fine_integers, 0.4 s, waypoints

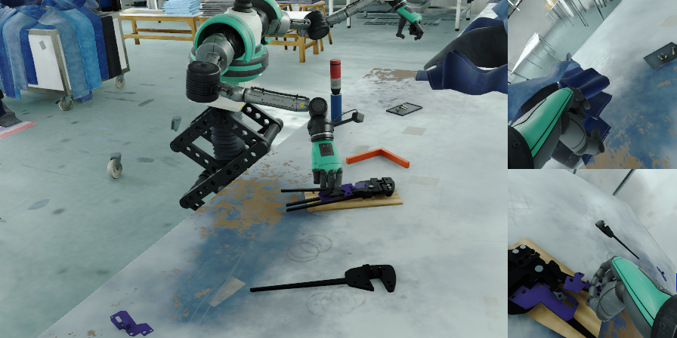R 479 -619 38, -1 1 -100, 34 -94 -1, 0, tips 17 40 105, 18 56 108, 7 45 63, -10 43 56, -22 42 50. L 636 449 183, -1 2 -100, -89 46 2, 27, tips 16 -18 107, 16 -76 107, 6 -44 74, -10 -40 66, -21 -39 60. Base. Camera 676 -1855 720, -28 86 -43, 96 27 -9
47859,-61900,3829,-30811,-5458,52,0,1713,3996,10519,1847,5607,10831,677,4469,6309,-1009,4274,5566,-2180,4198,5047,63577,44877,18268,-16294,26855,385,2661,1638,-1802,10672,1620,-7576,10737,601,-4351,7416,-1034,-4004,6553,-2133,-3882,5953,0,0,0

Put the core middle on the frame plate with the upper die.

47861,-61904,3590,-30817,-5446,68,0,2096,5491,9469,2165,4135,9790,678,4472,6348,-1061,4236,5613,-2137,4199,5039,63600,44883,18249,-16291,26866,371,2651,1646,-1820,10675,1593,-7646,10711,603,-4358,7347,-1033,-4004,6562,-2126,-3883,5961,2,9,-3
